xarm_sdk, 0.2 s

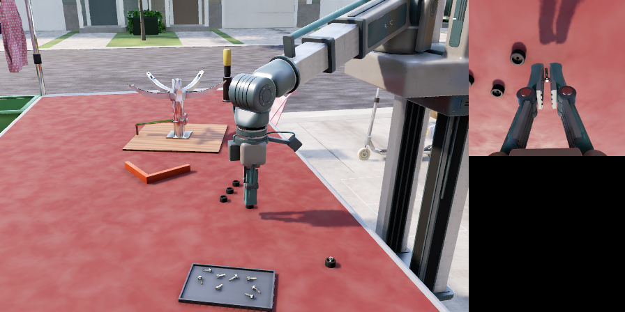R 588 378 46, 1 1 -100, 4 100 1, 6. Base. Camera 783 1169 456, -19 -91 -36, -98 20 0
arm.set_servo_cartesian([587.7, 378.2, 45.5, 179.6, 0.3, 177.5])
arm.set_gripper_position(54)
base.move(0.0, 0.0, 0.0)

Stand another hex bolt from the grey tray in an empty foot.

arm.set_servo_cartesian([569.3, 332.1, 41.5, 179.6, 0.3, 159.0])
arm.set_gripper_position(2)
